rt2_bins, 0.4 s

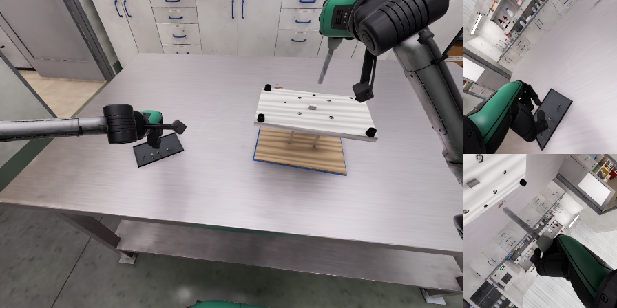R 670 -186 355, 81 -58 -10, 55 81 -20, 0, tips 35 63 103, 20 37 68, 5 36 68, -9 32 65, -21 30 63. L 553 279 72, 15 14 -98, -97 -15 -17, 4, tips 18 -33 106, 18 -61 108, 6 -44 74, -10 -40 66, -21 -39 60. Base. Head 7 39. Camera 160 10 486, 65 9 -76, 11 -99 -2

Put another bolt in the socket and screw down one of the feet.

0 128 128 128 128 128 128 255 128 128 128 128 128 128 128 128 128 127 128 127 128 128 128 135 129 113 94 132 172 245 128 128 128 128 128 128 128 128 128 128 128 128 128 128 128 128 128 128 128 128
